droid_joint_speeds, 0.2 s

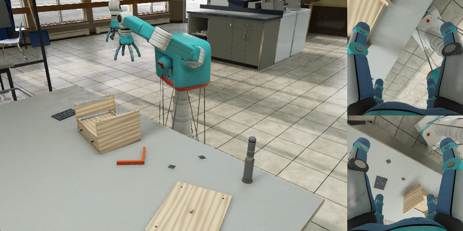R joints 97 74 -49 109 -60 115 151, 362 -278 1186, 0 1 -100, -10 99 1, 126, tips 0 -73 123, 72 0 123, 0 72 123, -72 0 123. L joints 111 51 -69 96 -63 102 -10, 406 123 1159, 0 0 -100, 10 -99 0, 126, tips 0 73 123, 73 0 123, 0 -73 123, -73 0 123. Torso joints 418. Base. Camera 857 1778 1588, -37 -83 -43, -91 41 0

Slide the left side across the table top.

[0.01, -0.01, 0.00, 0.02, 0.02, -0.01, 0.04, 0.00, 0.000, 0.000, 0.000, 0.000, 0.000, 0.000, 0.000, 0.000, 0.000, 0.000, 0.000, 0.000, -0.01, 0.03, 0.00, -0.01, 0.00, 0.02, -0.03, 0.00, 0.000, 0.000, 0.000, 0.000, 0.000, 0.000, 0.000, 0.000, 0.000, 0.000, 0.000, 0.000, 0.000, 0.156, -0.019, 0.58]
